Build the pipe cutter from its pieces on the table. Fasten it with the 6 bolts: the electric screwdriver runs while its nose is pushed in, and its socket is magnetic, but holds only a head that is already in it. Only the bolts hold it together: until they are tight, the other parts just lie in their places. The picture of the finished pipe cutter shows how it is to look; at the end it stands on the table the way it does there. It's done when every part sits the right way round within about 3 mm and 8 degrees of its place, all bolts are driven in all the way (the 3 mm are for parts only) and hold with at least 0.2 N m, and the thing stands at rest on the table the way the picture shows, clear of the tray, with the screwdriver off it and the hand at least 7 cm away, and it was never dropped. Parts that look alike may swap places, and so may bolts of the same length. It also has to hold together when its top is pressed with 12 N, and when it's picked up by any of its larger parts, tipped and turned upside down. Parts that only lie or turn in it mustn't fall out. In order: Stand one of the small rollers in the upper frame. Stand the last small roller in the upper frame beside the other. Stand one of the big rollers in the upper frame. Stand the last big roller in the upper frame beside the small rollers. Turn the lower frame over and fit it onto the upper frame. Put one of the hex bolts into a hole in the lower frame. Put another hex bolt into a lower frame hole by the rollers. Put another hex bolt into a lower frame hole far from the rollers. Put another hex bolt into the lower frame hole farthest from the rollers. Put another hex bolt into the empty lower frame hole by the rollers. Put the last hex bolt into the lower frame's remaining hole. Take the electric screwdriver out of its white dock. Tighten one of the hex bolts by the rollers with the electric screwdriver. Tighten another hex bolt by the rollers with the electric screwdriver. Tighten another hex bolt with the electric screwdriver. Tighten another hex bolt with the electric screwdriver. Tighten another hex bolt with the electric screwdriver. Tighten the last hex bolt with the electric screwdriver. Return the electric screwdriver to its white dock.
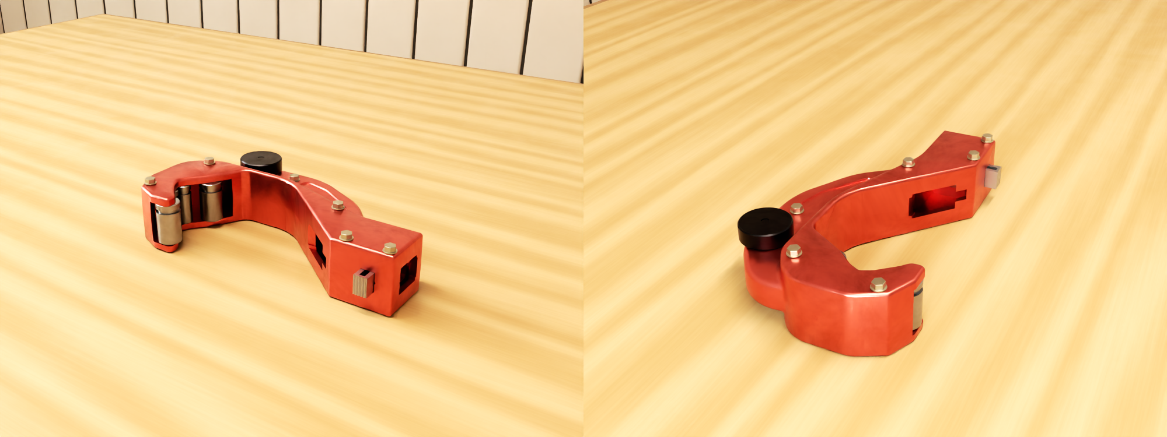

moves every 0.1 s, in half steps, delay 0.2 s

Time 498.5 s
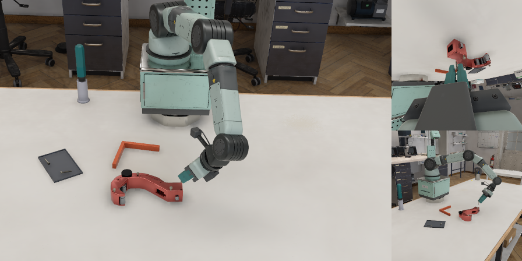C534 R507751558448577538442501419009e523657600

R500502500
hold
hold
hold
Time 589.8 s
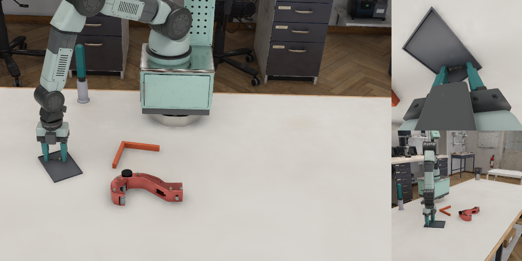C534 R401772603499600500400499496049e428640625

hold
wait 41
R500496500
R500484500
R500474500500502500500
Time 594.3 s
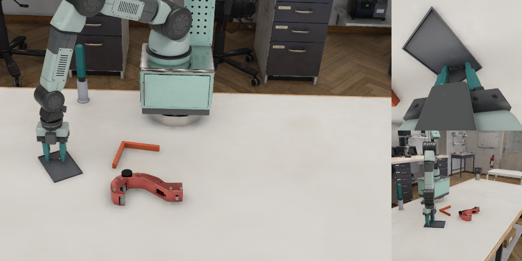C534 R401772603499600500400499496041e428640625

R497470499500506500500
R497470499502514499500
R502474499501526497500
R503480501500538500500
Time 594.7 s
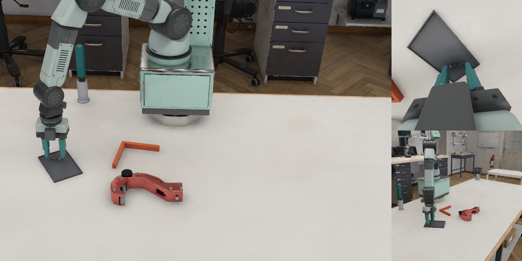C534 R401768602499600499400499498041e430636627

R503484501500552500500
R504488499500558500500
R501492497498560501500
R501492497496560501503
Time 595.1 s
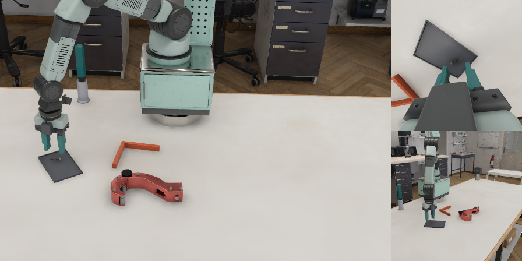C534 R401763602500600500403500526041e433633626

R500492500495560504500
R502492499494560506497
R504494499492560507500
R503494497490558512500
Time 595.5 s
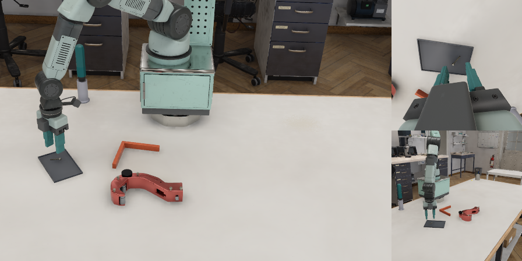C534 R401761602498600498424500565044e437631623

R502492499490554519496
R502492499489550527493
R502490499488544536494
R502488499488538543493
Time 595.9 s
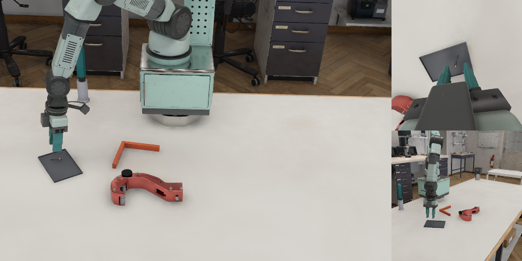C534 R402760602489599495455500589034e443628621

R501490497490526548494
R499496498494518549493
R499504498497514544500
R500516500496510537500e540554452
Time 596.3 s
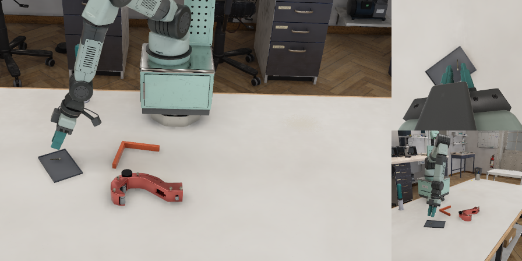C534 R402758602460591494486500599022e454628614

R501530502497506529500
R501536502500504519500
R500530500
R500520500501500502503
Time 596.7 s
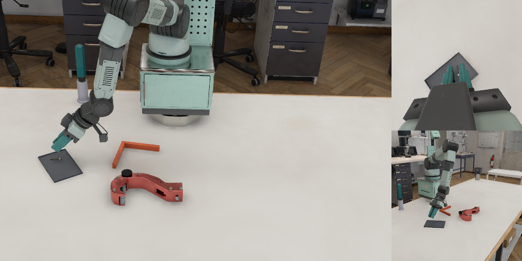C534 R402760602434575497495500600017e463639604

hold
hold
R500500500500500500494
hold
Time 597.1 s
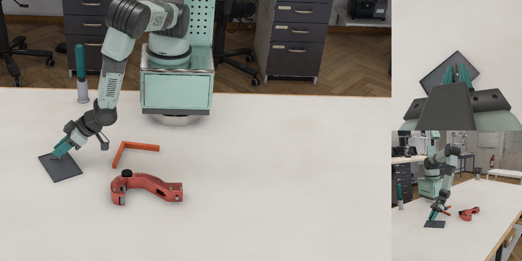C534 R402765602429571498496499600020e463644601

hold
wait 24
R500502500
R499504498
R501506496
